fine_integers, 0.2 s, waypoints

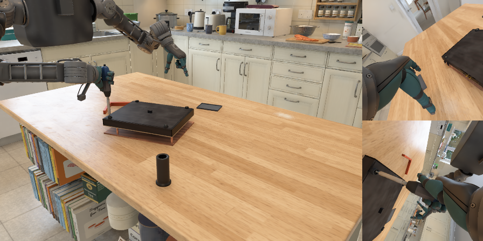R 481 -16 213, 31 89 -33, -95 32 -3, 0, tips 66 96 78, 21 32 75, 5 29 62, -11 30 64. L 471 329 189, 0 0 -100, -98 -18 0, 72, tips 15 13 123, 15 -106 124, 6 -44 75, -10 -40 66. Base. Camera 1432 -708 521, -62 69 -38, 75 67 -1
48077,-1603,21303,-11804,16083,8032,0,6551,9627,7801,2141,3171,7522,528,2862,6209,-1138,3042,6352,47083,32908,18885,24079,-20138,-4,7236,1488,1261,12272,1517,-10564,12367,625,-4386,7451,-996,-4037,6583,0,0,0

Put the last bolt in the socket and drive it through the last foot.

48142,-1680,21096,-11835,16117,8012,0,6473,9570,8004,2147,3242,7018,497,3215,5825,-1099,3317,5994,47110,32909,18896,24081,-20138,-1,7196,1464,1275,12332,1502,-10598,12361,626,-4387,7462,-998,-4036,6593,-1,0,-4
